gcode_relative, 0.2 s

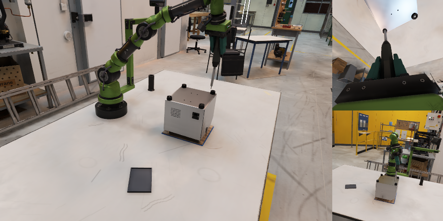R 502 133 384, 8 34 -94, -97 24 0, 33. Camera 752 -830 563, -40 80 -45, 88 47 5

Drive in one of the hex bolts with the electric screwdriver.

G91 G1 X-12.3 Y-29.4 Z10.6 A-2.1 B-0.2 C1.8 S0.5
